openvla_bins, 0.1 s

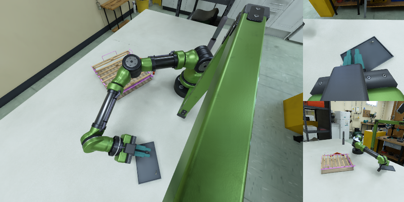R -22 221 435, 81 39 44, -17 87 -46, 11. Camera 528, 0 -47 -88

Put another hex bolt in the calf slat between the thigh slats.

128 129 130 128 128 128 30
